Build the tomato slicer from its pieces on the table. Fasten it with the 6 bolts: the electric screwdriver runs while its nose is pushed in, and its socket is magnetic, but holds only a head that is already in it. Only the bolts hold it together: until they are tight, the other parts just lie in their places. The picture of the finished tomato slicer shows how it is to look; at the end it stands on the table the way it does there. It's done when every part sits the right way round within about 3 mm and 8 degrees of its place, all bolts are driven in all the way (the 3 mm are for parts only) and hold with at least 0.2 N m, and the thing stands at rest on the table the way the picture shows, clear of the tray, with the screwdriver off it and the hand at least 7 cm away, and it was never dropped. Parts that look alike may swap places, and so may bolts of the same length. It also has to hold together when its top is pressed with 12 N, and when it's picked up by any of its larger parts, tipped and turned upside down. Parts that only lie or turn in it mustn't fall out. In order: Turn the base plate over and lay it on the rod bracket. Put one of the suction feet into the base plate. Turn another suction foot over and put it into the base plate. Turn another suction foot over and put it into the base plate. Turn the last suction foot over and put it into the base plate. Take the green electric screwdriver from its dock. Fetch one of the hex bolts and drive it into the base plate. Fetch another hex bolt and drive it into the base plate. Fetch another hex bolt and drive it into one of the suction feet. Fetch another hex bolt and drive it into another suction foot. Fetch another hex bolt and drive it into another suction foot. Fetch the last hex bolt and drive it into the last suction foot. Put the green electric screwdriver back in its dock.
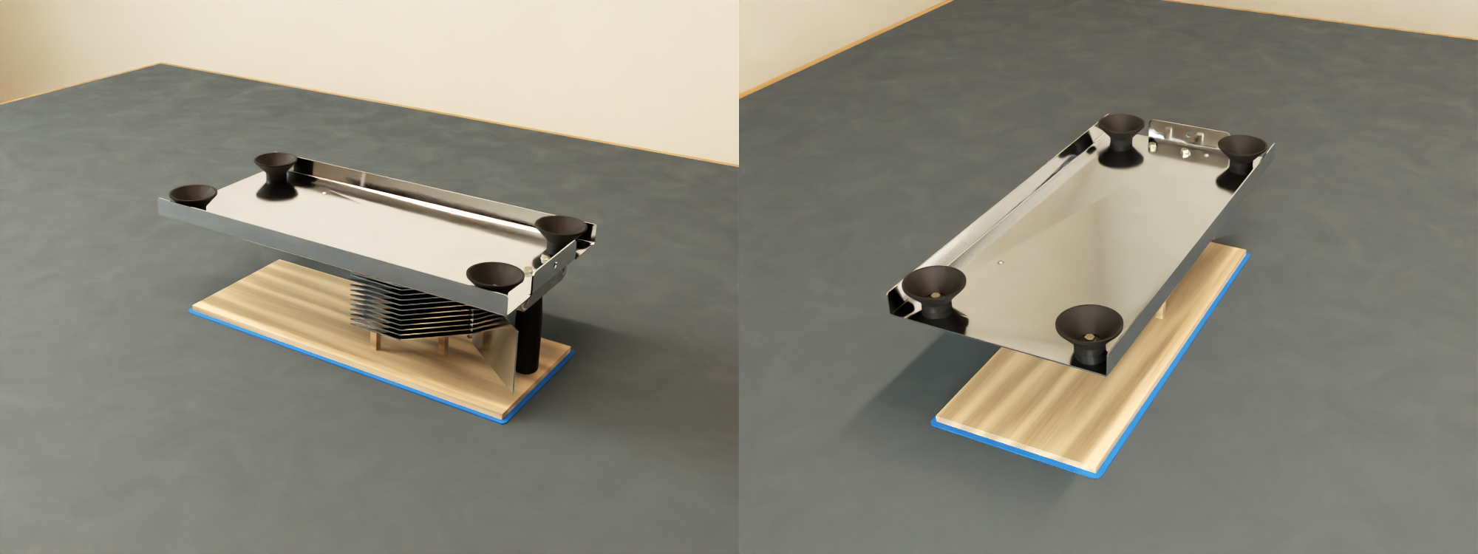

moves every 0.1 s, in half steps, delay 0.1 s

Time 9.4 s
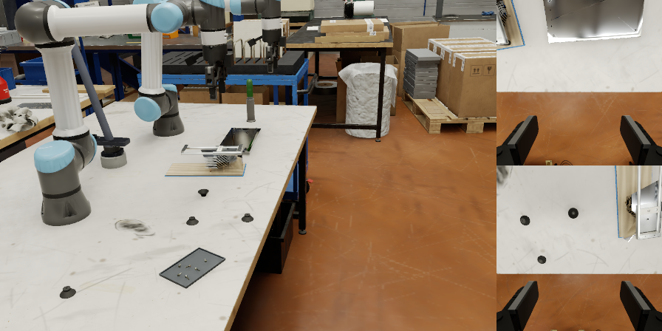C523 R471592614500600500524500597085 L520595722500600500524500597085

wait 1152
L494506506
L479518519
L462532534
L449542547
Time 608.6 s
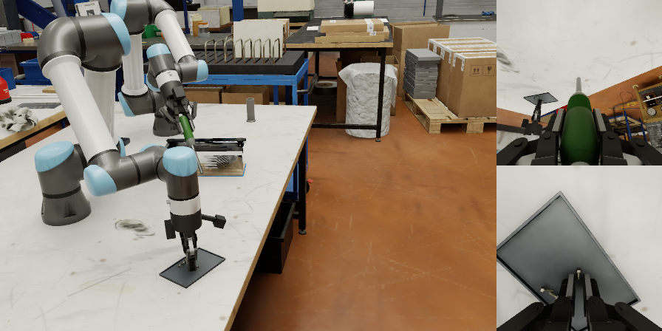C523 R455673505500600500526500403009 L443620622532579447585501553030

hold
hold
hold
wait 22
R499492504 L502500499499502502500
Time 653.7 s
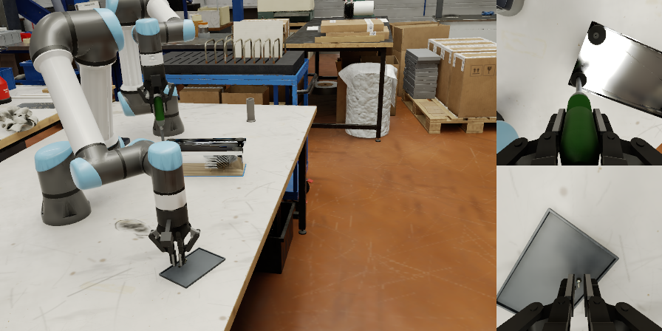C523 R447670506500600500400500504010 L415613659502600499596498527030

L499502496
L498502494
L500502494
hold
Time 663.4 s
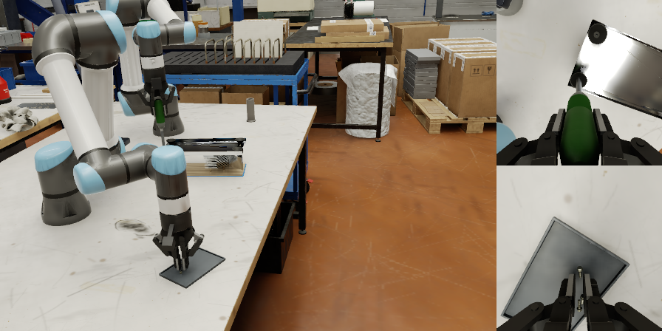C523 R449672504501600500401501510009 L415615659501600500596499527030

R498504501
hold
R500502500
hold
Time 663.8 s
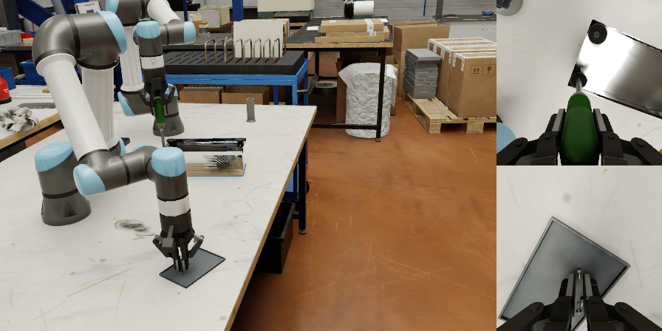C523 R449673504501600500401501510009 L415615659501600500596499527030

hold
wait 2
R500498500
hold
hold
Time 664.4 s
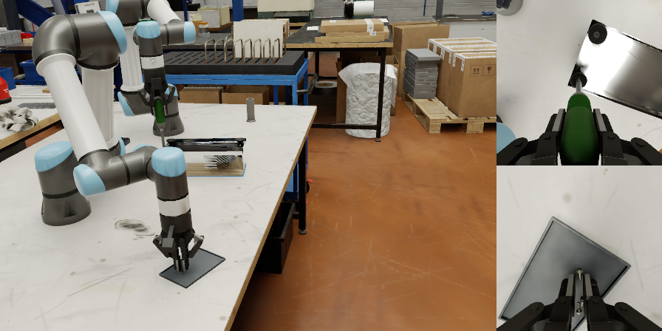C523 R449673504501600500401501510009 L415615659501600500596499527030

R500502500
hold
hold
hold
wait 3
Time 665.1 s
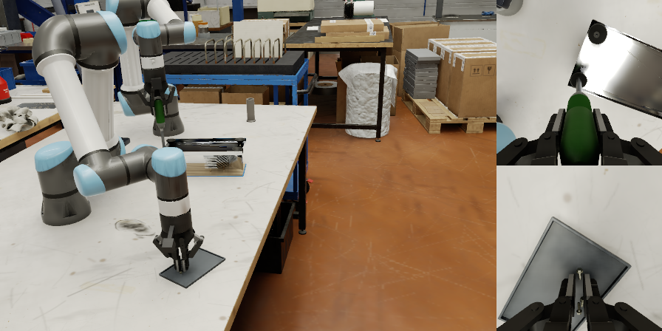C523 R449673504501600500401501510009 L415615659501600500596499527030

hold
hold
R500502500
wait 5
R500500500500500500491
hold
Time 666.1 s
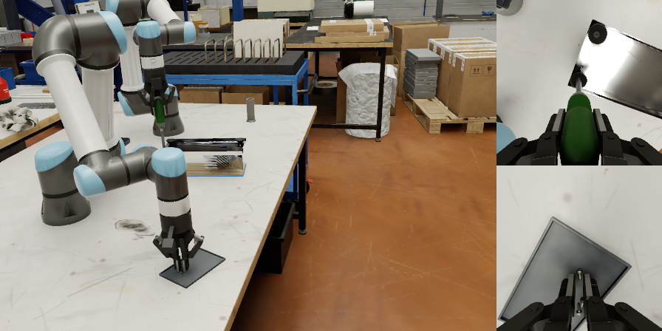C523 R449673504501600500401501510004 L415615659501600500596499527030

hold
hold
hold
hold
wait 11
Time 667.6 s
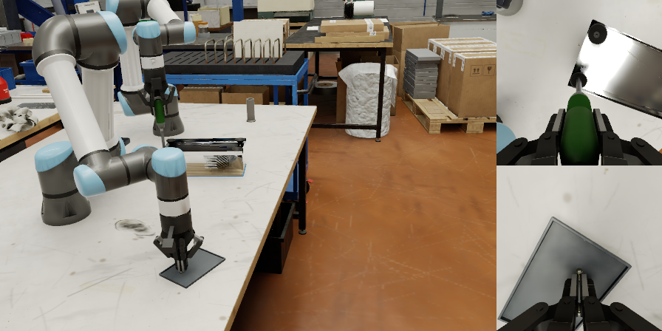C523 R449673504501600500401501510002 L415615659501600500596499527030

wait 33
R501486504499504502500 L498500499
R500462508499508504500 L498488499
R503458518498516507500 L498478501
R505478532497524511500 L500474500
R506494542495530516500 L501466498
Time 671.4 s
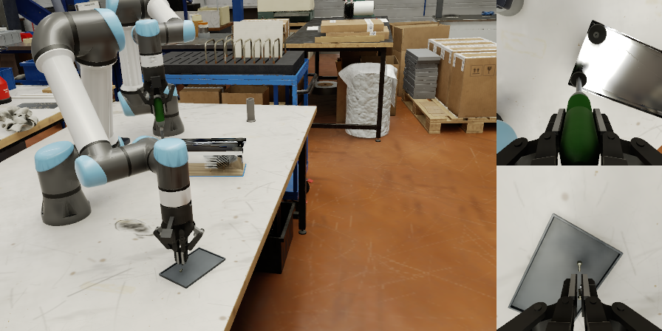C523 R450666507497600498402497519004 L415612659502600500596499527030

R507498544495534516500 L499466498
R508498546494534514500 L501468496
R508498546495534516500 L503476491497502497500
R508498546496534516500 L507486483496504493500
